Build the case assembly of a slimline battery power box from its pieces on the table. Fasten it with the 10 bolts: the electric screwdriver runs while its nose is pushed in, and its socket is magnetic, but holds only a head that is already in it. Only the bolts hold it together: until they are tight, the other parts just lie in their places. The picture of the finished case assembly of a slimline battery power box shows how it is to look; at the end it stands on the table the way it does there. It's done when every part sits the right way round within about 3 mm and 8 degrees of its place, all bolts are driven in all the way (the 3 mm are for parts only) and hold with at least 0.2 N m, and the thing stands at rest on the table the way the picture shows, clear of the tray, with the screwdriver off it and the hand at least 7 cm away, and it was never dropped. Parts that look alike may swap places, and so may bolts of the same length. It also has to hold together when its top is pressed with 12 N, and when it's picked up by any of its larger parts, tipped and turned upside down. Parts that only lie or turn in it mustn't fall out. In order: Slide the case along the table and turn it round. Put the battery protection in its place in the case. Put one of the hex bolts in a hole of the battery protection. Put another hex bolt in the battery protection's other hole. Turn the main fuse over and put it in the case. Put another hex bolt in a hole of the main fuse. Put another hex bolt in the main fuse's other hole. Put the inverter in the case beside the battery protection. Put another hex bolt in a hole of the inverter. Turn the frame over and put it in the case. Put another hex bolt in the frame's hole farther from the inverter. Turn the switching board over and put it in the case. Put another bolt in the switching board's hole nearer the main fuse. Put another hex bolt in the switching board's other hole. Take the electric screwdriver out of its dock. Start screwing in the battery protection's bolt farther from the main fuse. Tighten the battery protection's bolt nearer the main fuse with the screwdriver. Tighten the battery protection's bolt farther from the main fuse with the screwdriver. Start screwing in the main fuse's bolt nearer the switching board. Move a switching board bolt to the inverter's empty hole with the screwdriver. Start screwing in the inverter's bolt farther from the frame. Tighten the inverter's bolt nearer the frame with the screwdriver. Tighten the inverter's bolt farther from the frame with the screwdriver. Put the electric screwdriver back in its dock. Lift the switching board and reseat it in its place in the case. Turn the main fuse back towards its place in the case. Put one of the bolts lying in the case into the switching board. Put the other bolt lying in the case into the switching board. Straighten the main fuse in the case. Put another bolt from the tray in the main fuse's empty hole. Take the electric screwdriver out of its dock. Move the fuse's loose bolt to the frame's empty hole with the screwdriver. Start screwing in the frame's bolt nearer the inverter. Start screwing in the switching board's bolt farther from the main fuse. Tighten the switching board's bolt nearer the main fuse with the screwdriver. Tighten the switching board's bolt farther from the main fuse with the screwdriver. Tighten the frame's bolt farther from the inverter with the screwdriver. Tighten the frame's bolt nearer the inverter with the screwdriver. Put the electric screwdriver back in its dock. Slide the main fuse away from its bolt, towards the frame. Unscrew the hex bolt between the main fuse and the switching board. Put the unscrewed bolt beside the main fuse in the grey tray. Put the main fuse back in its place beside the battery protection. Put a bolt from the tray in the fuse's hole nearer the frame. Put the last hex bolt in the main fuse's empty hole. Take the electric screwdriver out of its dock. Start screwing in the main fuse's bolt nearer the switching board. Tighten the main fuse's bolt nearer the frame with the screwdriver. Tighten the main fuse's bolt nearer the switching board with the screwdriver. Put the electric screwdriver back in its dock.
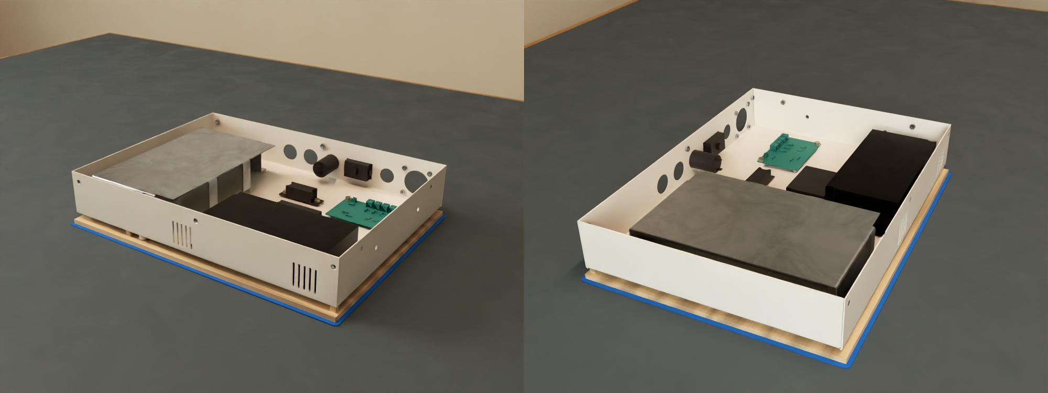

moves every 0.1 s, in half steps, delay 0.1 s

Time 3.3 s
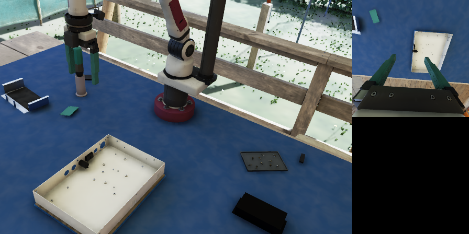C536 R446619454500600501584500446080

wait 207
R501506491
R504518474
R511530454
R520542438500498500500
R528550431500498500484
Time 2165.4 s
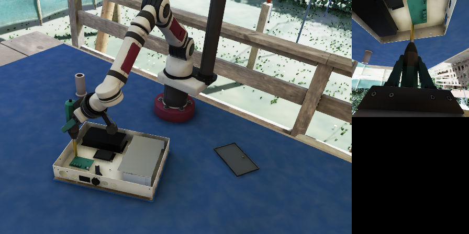C536 R433660449443575534449500414034

hold
hold
hold
hold
hold
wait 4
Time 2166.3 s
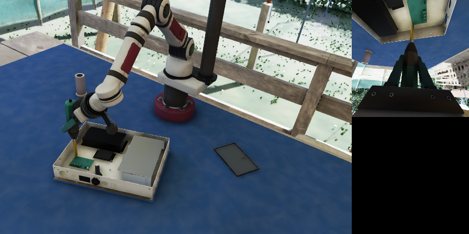C536 R433660449443575534449500414034

hold
hold
hold
hold
hold
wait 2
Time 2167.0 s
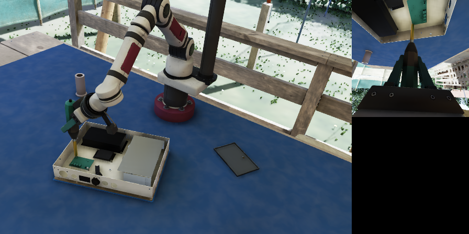C536 R433660449443575534449500414034

hold
hold
hold
hold
hold
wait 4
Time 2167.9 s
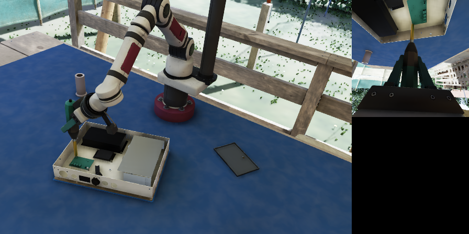C536 R433660449443575534449500414034

hold
hold
hold
hold
hold
hold
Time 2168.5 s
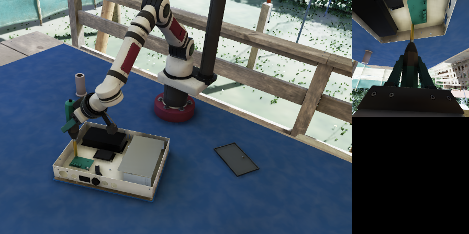C536 R433660449443575534449500414034

hold
hold
hold
hold
hold
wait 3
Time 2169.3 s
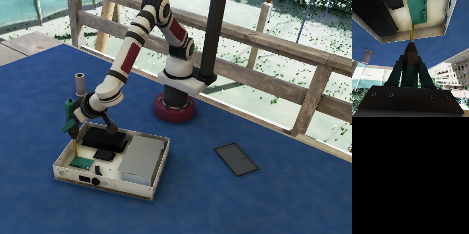C536 R433660449443575534449500414034

hold
hold
hold
hold
hold
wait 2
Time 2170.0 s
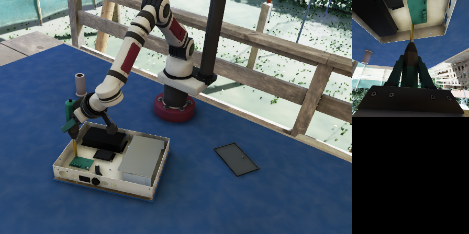C536 R433660449443575534449500414034

hold
hold
hold
hold
hold
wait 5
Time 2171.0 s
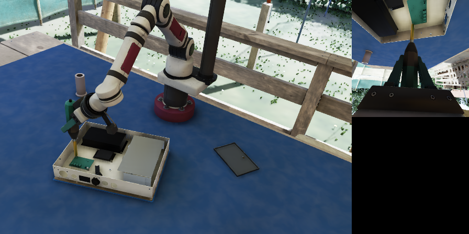C536 R433660449443575534449500414034

hold
hold
hold
hold
hold
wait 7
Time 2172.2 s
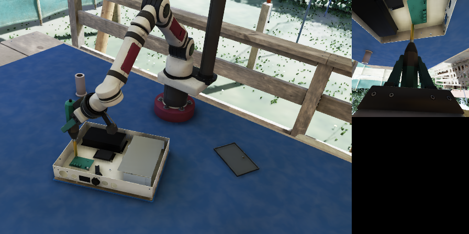C536 R433660449443575534449500414034

hold
hold
hold
hold
hold
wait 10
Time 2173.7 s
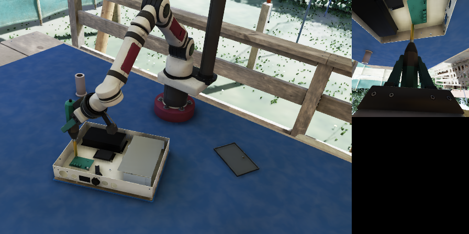C536 R433660449443575534449500414034

hold
hold
hold
hold
hold
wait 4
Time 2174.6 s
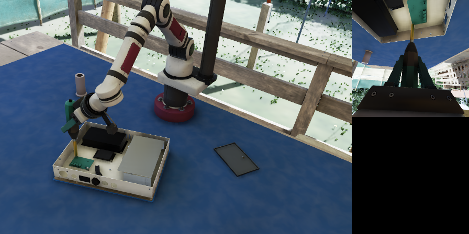C536 R433660449443575534449500414034

hold
hold
hold
hold
hold
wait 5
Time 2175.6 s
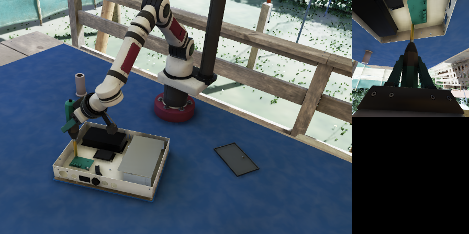C536 R433660449443575534449500414034

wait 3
R500498500
R500496500
hold
R498496499
hold
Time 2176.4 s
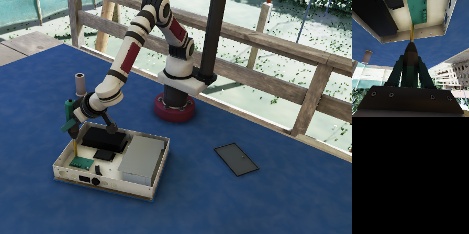C536 R433660449443575534449500414034

R498502499
hold
hold
hold
hold
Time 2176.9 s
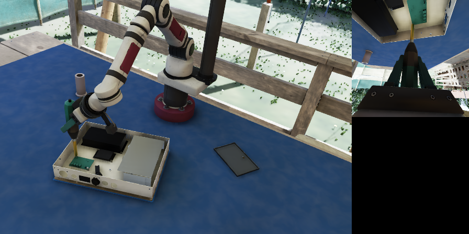C536 R433660448443575534449501414034

hold
hold
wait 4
R500498500
R500496500
R498494499
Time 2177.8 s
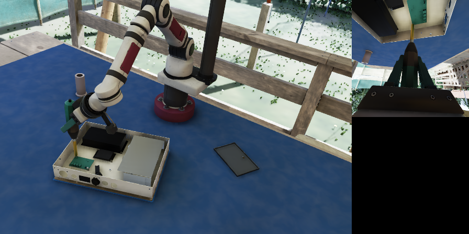C536 R433660448443575534449500414034

hold
R500500497
R501504498
hold
hold
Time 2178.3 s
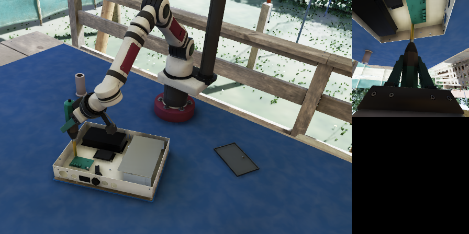C536 R433660448443575534449501414034

hold
hold
hold
hold
hold
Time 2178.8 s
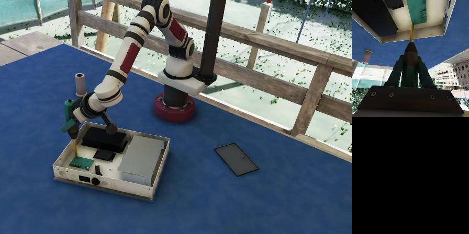C536 R433660448443575534449501414034

hold
R500498500
R500496500
R498496499
hold
R501500498
R501502498
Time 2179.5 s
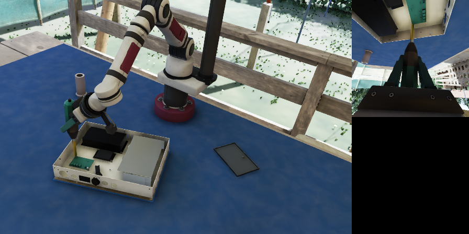C536 R433660448443575534449500414034

R498502499
R498502499
hold
hold
hold
hold
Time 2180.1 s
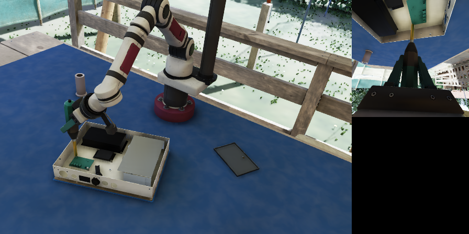C536 R433660448443575534449501414034

hold
hold
hold
hold
hold
hold
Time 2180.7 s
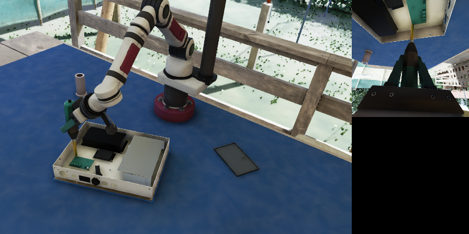C536 R433660448443575534449501414034

hold
hold
hold
hold
hold
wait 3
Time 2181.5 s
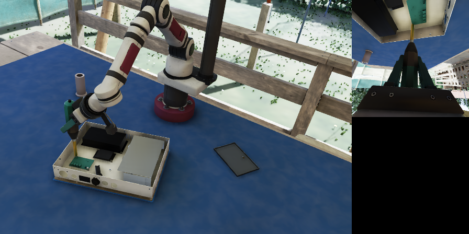C536 R433660448443575534449501414034

hold
hold
hold
hold
hold
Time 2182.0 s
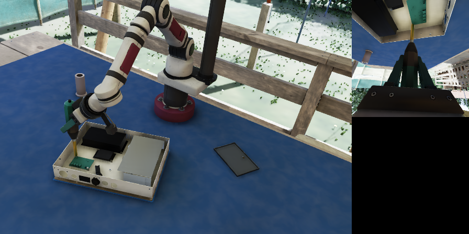C536 R433660448443575534449501414034

hold
hold
hold
hold
hold
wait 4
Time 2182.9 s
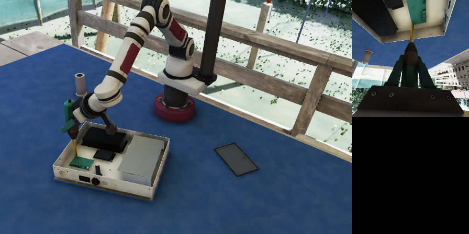C536 R433660448443575534449501414034

hold
hold
hold
hold
hold
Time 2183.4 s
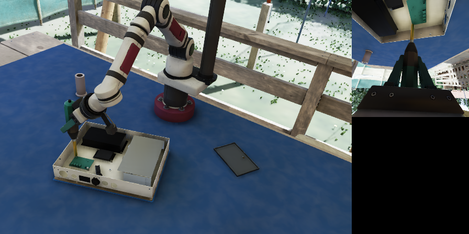C536 R433660448443575534449501414034

hold
hold
hold
hold
hold
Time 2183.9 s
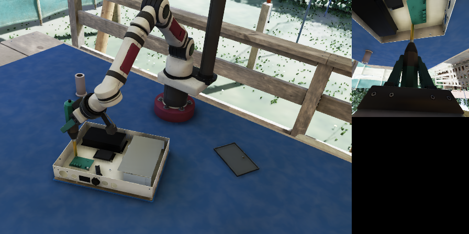C536 R433660448443575534449501414034

hold
hold
hold
hold
hold
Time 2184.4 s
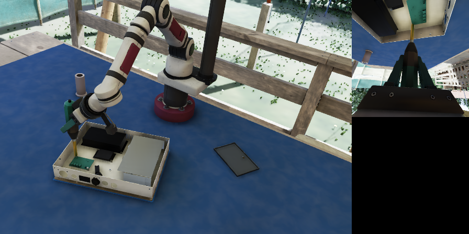C536 R433660448443575534449501414034

hold
hold
hold
hold
hold
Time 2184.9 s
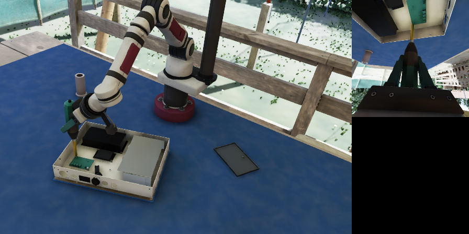C536 R433660448443575534449501414034

hold
hold
hold
hold
hold
hold
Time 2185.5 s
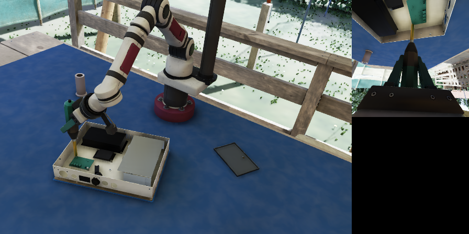C536 R433660448443575534449501414034

hold
hold
hold
hold
hold
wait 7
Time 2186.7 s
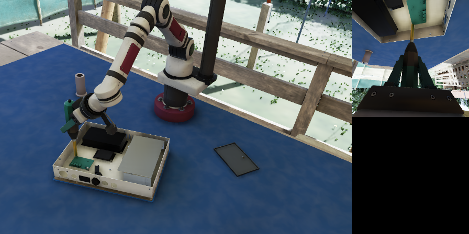C536 R433660448443575534449501414034

hold
hold
hold
hold
hold
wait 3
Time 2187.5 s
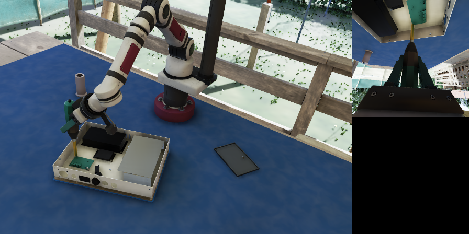C536 R433660448443575534449501414034

hold
hold
hold
hold
hold
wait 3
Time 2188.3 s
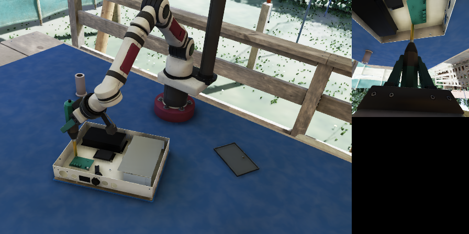C536 R433660448443575534449501414034

hold
hold
hold
hold
hold
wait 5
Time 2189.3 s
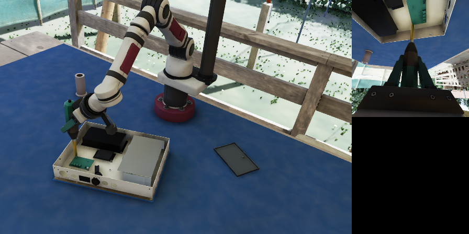C536 R433660448443575534449501414034

hold
hold
hold
hold
hold
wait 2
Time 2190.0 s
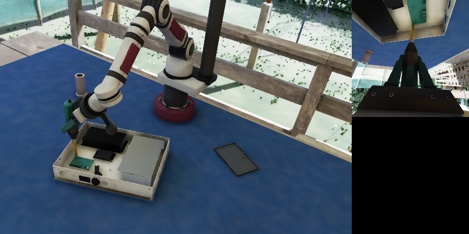C536 R433660448443575534449501414034

hold
hold
hold
hold
hold
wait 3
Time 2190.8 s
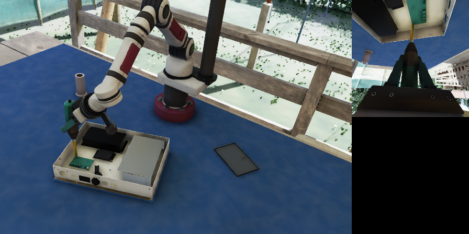C536 R433660448443575534449501414034

hold
hold
hold
hold
hold
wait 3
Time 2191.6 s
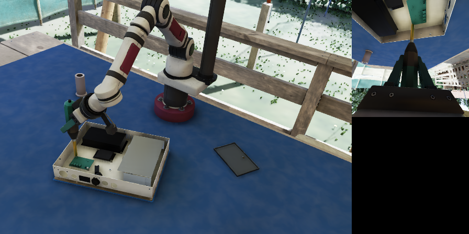C536 R433660448443575534449501414034

hold
hold
hold
hold
hold
hold
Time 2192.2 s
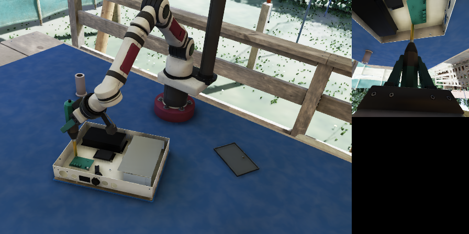C536 R433660448443575534449501414034

hold
hold
hold
hold
hold
